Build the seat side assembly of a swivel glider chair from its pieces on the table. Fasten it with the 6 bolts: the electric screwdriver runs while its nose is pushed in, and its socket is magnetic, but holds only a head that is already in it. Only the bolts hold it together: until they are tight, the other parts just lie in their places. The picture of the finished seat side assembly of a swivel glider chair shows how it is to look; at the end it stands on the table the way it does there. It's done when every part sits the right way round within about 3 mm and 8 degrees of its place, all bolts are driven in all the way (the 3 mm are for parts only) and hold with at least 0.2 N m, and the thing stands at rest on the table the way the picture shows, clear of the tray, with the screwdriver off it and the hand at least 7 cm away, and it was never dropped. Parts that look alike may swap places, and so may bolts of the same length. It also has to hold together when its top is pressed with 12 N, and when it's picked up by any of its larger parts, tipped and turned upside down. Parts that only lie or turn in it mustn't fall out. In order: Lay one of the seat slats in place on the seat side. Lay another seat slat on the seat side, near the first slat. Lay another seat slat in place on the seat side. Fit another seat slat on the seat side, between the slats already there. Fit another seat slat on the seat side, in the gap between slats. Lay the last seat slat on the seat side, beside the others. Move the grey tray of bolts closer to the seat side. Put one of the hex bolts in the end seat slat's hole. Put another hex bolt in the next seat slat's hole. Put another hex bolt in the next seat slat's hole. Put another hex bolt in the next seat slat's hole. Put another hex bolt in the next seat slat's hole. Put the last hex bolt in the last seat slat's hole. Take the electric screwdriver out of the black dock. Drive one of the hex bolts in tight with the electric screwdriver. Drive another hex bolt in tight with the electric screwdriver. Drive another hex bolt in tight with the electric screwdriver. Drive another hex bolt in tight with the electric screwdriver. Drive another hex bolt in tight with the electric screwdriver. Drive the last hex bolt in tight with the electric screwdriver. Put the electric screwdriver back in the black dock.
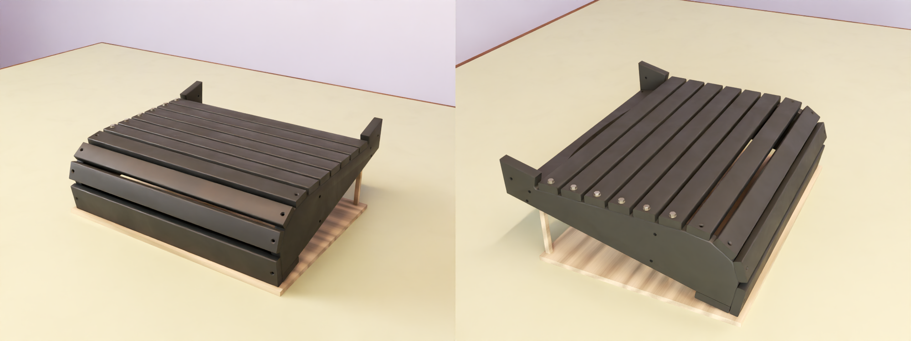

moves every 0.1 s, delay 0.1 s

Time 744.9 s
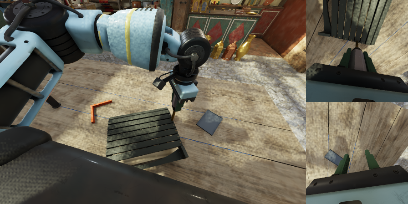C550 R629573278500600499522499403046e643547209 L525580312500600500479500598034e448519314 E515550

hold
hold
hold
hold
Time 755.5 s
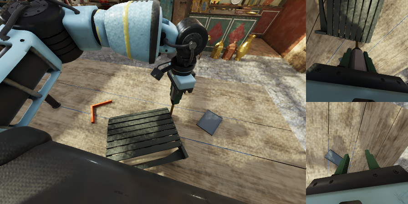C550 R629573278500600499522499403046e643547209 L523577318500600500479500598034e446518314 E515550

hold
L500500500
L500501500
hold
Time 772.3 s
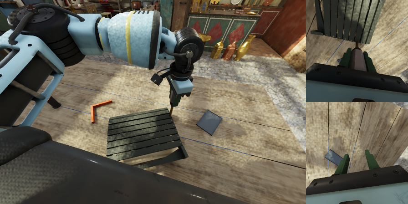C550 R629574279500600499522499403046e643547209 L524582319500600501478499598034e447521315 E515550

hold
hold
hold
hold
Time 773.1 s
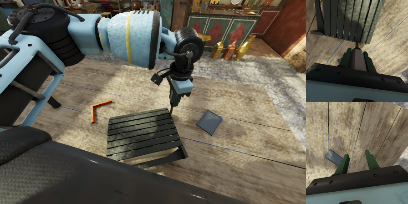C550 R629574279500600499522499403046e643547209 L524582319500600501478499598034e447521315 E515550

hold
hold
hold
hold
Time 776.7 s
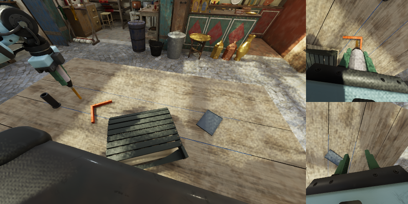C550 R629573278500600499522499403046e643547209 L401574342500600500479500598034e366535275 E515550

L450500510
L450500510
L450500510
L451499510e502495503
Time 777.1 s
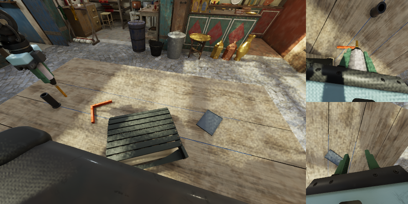C550 R629573278500600499522499403046e643547209 L379574346500600500479500598034e365536273 E515550

Re500501500 L451499510
L450498510e507493512
L452499510
L458497511
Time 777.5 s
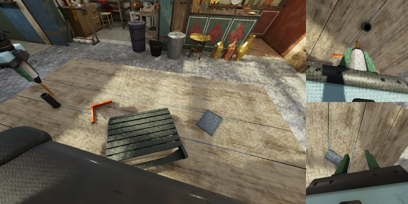C551 R629574279500600499522499403046e643547209 L357575350500600499479501598034e366535276 E515550

L466500508
L478499506
L489498504
L496498502
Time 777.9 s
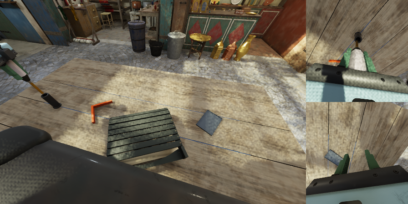C551 R629575279500600499522499403046e643547209 L342576354499600500479500598034e372533284 E515550

hold
hold
hold
hold
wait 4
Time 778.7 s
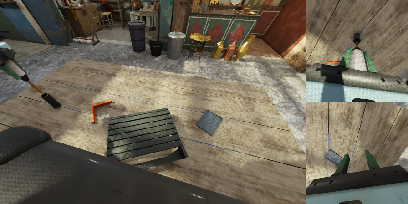C550 R629575279500600499522499403046e643547209 L341576354499600500479500598034e373533285 E515550

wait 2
L501500500
L500502500
L500505500
L500509500
L500512500
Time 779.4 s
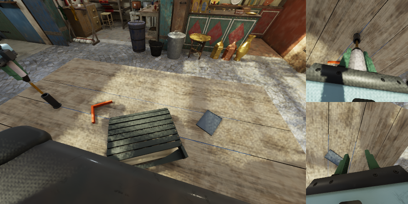C550 R629575279500600499522499403046e643547209 L341577354499600500479500598034e372533285 E515550

L500514500
L500516500
L500517499
L500519500
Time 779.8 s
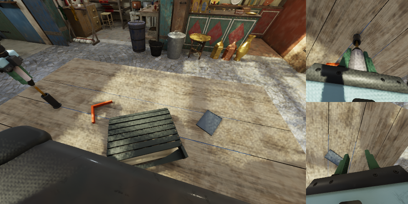C550 R629575279500600499522499403046e643547209 L341584354499600500479500598034e372536284 E515550

L500520500
L500520501
L500519500
L501515499
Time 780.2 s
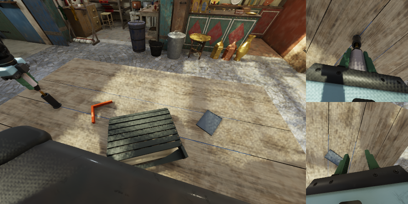C550 R629575279500600499522499403046e643547209 L341593354499600500479500598034e371539283 E515550

L501509499
L500503500
hold
L500499500
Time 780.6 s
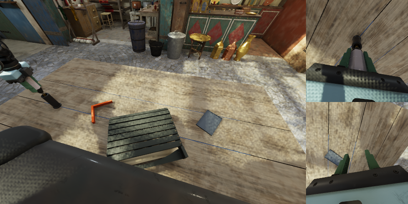C550 R629575279500600499522499403046e643547209 L341597354499600500479500598034e371541283 E515550

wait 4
L500501500
L500504500
L501505500
L501505499
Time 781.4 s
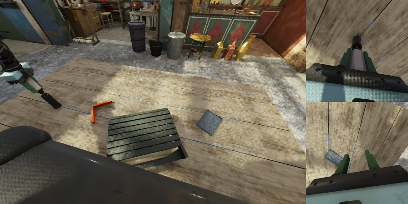C550 R629575279500600499522499403046e643547209 L341599354499600500479500598034e371541283 E515550

L500504499
L499504500
L500504500
L501505500
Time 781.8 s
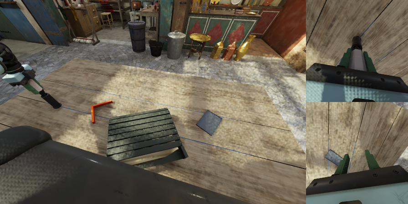C550 R629575279500600499522499403046e643547209 L341601354499600500479500598034e371542283 E515550

L500505500
L500504500
L500504500
L500504500
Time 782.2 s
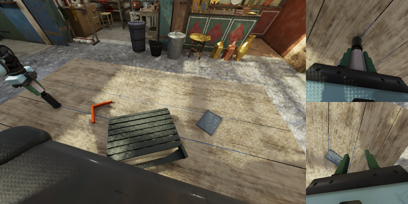C550 R629575279500600499522499403046e643547209 L341604354499600500479500598034e371543283 E515550

L500504500
L501503500
L500503500
L500503500
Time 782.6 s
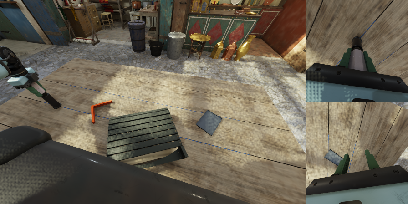C550 R629575279500600499522499403046e643547209 L341605354499600500479500598034e371543284 E515550

L500499500
hold
hold
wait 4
L500499500500500500522
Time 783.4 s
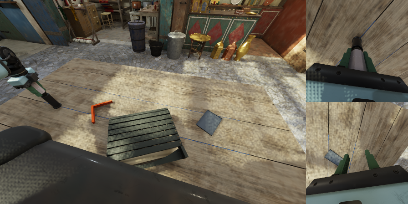C550 R629575279500600499522499403046e643547209 L341605354499600500479500598034e371543284 E515550

L500500500
hold
hold
hold
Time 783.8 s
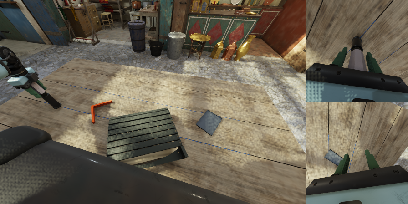C550 R629575279500600499522499403046e643547209 L341605354499600500479500598056e371543284 E515550

L500498500
L500494500
L500486500
L500477500
L501470500
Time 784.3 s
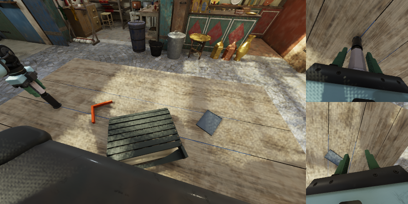C550 R629575279500600499522499403046e643547209 L341602354499600500479500598056e371542283 E515550

L501467501
L500467500
L500467500
L500467500
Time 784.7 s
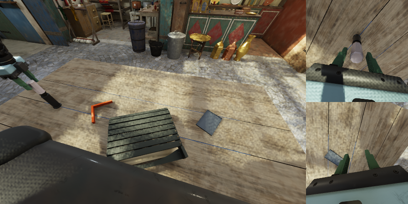C550 R629575279500600499522499403046e643547209 L341589354499600500479500598056e371538283 E515550

L500469500
L500476499
L500485500
L500492500
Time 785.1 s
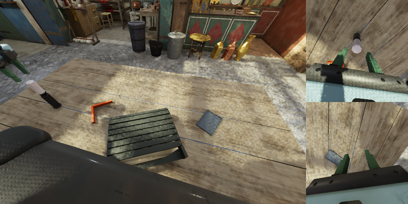C550 R629575279500600499522499403046e643547209 L341576354499600500479500598056e372534285 E515550

L500497500
hold
hold
hold
